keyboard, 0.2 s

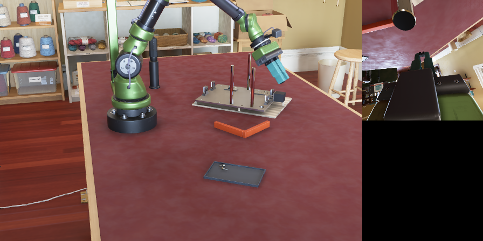R 332 463 1534, 50 78 -37, 68 -8 73, 12. Camera 617, 0 37 93, 100 1 0

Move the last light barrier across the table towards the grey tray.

> a7 f16 s42 k1 e6 x5
